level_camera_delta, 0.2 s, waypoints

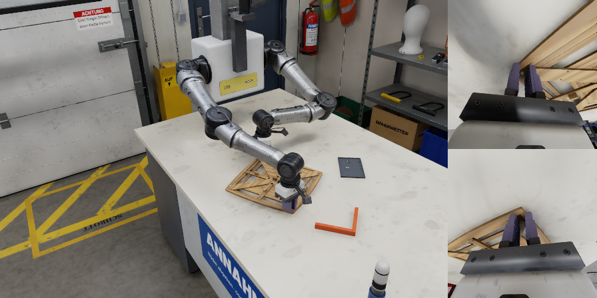R 183 870 1049, 0 100 0, -81 0 -58, 14. L 124 870 1413, 0 100 0, 6 0 -100, 14. Base. Camera 896, -3 51 86, 100 6 0

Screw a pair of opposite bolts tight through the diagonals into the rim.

R500500500 L499500500500511500500 B500500500
